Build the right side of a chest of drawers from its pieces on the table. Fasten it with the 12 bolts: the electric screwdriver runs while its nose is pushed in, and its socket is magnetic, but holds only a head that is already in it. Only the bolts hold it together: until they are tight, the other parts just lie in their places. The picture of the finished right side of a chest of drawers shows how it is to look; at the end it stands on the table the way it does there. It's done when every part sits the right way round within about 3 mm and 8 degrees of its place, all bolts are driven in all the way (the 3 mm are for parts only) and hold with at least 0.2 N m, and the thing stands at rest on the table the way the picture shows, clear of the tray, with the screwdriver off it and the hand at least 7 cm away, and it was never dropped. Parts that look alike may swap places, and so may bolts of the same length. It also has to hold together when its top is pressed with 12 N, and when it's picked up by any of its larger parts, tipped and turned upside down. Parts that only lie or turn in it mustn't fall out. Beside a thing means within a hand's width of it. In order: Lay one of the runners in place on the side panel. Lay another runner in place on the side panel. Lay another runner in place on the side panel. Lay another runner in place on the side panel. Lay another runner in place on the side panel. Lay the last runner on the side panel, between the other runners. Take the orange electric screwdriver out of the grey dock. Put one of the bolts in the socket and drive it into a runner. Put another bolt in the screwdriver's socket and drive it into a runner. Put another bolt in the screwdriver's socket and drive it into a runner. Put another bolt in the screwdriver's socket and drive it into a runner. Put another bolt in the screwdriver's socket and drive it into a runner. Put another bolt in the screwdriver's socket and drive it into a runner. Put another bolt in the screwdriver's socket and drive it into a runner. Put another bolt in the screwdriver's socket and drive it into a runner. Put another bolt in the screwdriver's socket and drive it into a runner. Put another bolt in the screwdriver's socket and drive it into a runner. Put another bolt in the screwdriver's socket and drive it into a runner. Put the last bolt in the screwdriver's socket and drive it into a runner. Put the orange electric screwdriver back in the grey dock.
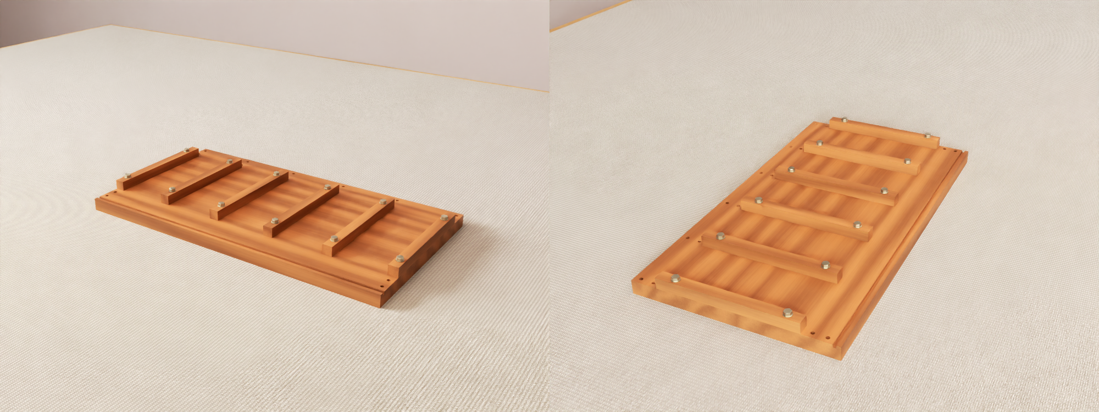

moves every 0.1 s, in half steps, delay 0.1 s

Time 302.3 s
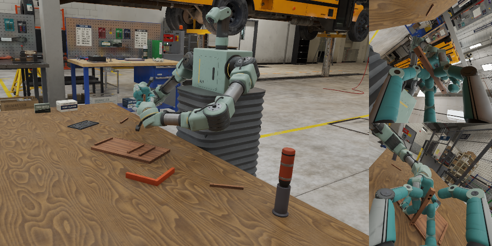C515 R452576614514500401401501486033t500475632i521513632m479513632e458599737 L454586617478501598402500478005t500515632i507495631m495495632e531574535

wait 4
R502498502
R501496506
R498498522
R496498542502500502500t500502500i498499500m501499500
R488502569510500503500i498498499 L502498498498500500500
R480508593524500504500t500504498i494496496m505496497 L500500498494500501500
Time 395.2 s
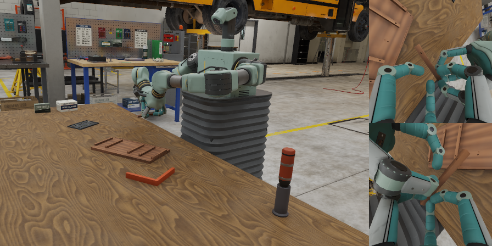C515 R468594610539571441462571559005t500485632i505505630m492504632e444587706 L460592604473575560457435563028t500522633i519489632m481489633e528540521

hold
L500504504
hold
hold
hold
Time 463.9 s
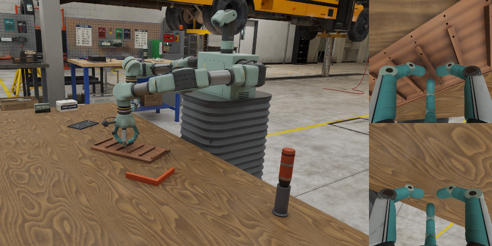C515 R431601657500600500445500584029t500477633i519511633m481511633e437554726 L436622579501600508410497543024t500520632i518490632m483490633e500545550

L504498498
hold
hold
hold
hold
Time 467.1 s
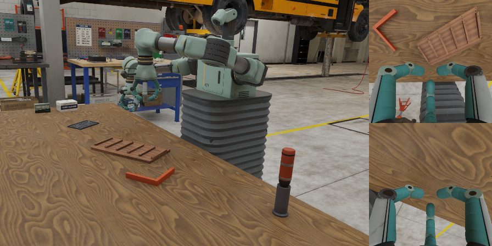C515 R431601657500600500445500584029t500477633i519511633m481511633e437554726 L463567555500600505410498544028t500522632i519489632m481489633e528514525

L613478399496500500500
L613480399
L613480401496502500500
L613478401496502500500
L613478403
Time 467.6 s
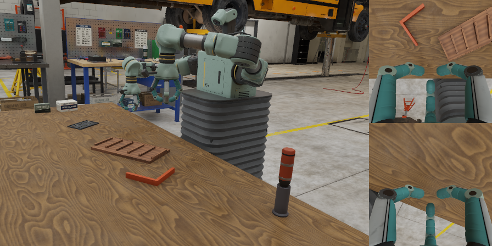C515 R431601657500600500445500584029t500477633i519511633m481511633e437554726 L482564537500600503410498544028t500522632i519489632m481489633e552512514

L613480403
L613484403498500500500
L611488401
L611492401498500500500
L613496401
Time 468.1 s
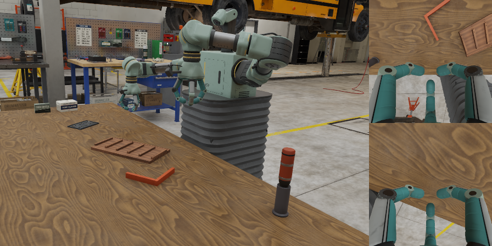C515 R431601657500600500445500584029t500477633i519511633m481511633e437554726 L506560516499600501411499545028t500522632i519489632m481489633e576512510

L613500401
L613502401
L613502403
L611502403
L611500403
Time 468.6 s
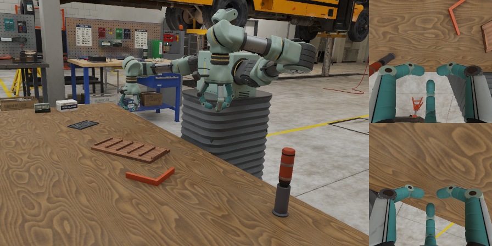C515 R432601657500600500445500584029t500477633i519511633m481511633e437554726 L527560496499600500411499545028t500522632i519489632m481489633e595516510

L611502401
L609502401
L611502401
L611500401
L611500403
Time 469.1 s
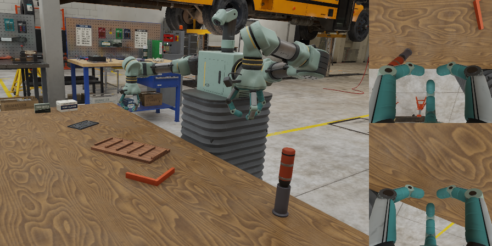C515 R432601657500600500445500584029t500477633i519511633m481511633e437554726 L549561476499600501411499545028t500522632i519489632m481489633e607521512

L606500407
L595500420
L578498435
L554498457
L532496475
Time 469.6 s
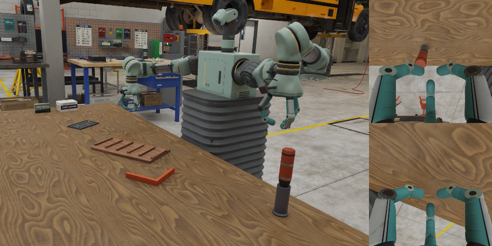C515 R432601657500600500445500584029t500477633i519511633m481511633e437554726 L568562458499600501411498545028t500522632i519489632m481489633e609521513

hold
L506496499
hold
hold
hold
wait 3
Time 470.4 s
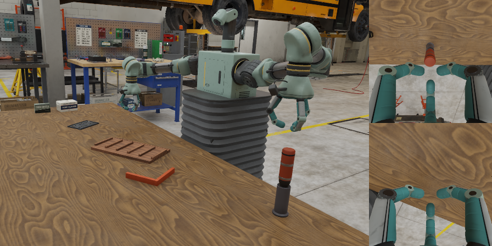C515 R432601657500600500445500584029t500477633i519511633m481511633e437554726 L572562455499600500411499545028t500522632i519489632m481489633e608521513

Lt500505504i505498504m496497504
Lt500521513i519489513m482489513
Lt500539516i538479516m463478516
Lt500550510i545474510m455474510
Lt500536502i532481502m468482502
Lt500523497i519489497m481489497
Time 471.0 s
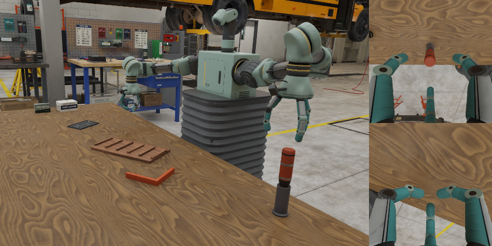C515 R432601657500600500445500584029t500477633i519511633m481511633e437554726 L572562455499600500411499545104t500559649i552470649m448470650e608521513

hold
hold
Lt500501500
hold
hold
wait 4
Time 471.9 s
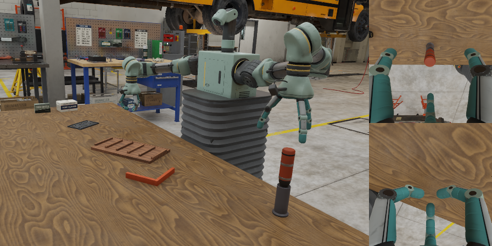C515 R432601657500600500445500584029t500477633i519511633m481511633e437554726 L572562455499600500411499545142t500582647i571459647m429459647e608521513

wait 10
L502498504t500492500i493504500m507504500
L502502502t500488500i490506500m510506500
L504514502t500489500i490506500m509506500
L506530501t500492499i491505499m509505499
L508550501t500494500i490505500m509505500
L510564501t500495500i490506500m509505500
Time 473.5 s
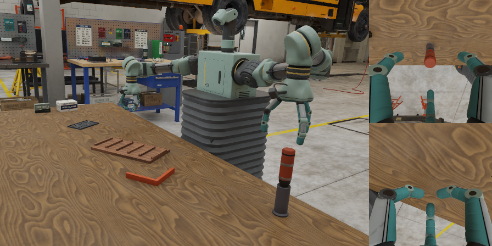C515 R432601657500600500445500584029t500477633i519511633m481511633e437554726 L573565455499600500411499545118t500568647i558467647m442467647e609522513

L508574503t500494500i489506500m510506500
L504578502t500493500i490506500m509506500
L502582502t500492500i490506500m510506500
L500582504t500492500i496503500m504502500
L500580504t500492500i496502500m504502500
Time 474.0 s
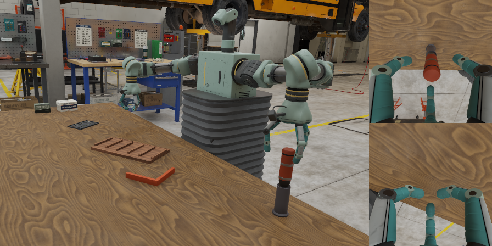C515 R432601657500600500445500584029t500477633i519511633m481511633e437554726 L573580454500600500411500545089t500558647i543475647m456475647e612529513

L500576504t500491500i498501500m503502500
L502568504t500502500m502501500
L502556504t500498500i492504499m508505499
L500540504t500492499i487508498m514508498
L500522502t500485498i482510496m519511496
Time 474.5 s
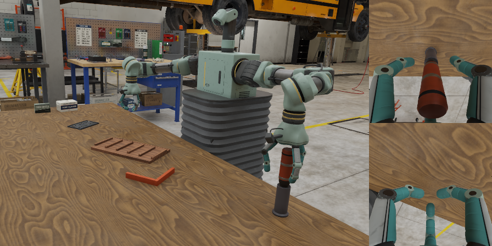C515 R432601657500600500445500584029t500477633i519511633m481511633e437554726 L573594454500600500411499545080t500552647i539477647m460477647e613534513

L500510502t500497500i505497501m495497501
hold
hold
Lm495497500
hold
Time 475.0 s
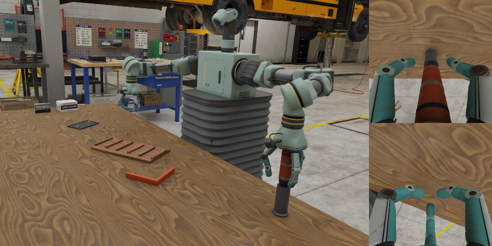C515 R432601657500600500445500584029t500477633i519511633m481511633e437554726 L573597454499600500411499545074t500546647i539478647m461478647e613535513

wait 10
Lt500496500i496502500m504502500
L503498506t500488500i489506500m511506500
L505502506t500488500
L505504506t500488500i490506500m510506500
L504506504t500495499i494504499m506503499
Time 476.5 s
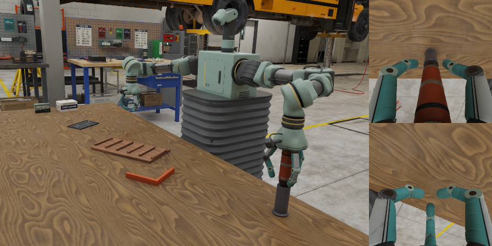C515 R432601657500600500445500584029t500477633i519511633m481511633e437554726 L574598455499600500411499545055t500535647i531482647m469482647e614535513

L502506504t500491497i488507496m512507496
L502506504t500486495i483510493m517510493
L502506504t500487496i485509494m515509494
L502506502t500505502i506496502m495497502
L502496502t500506503i508495503m493496503
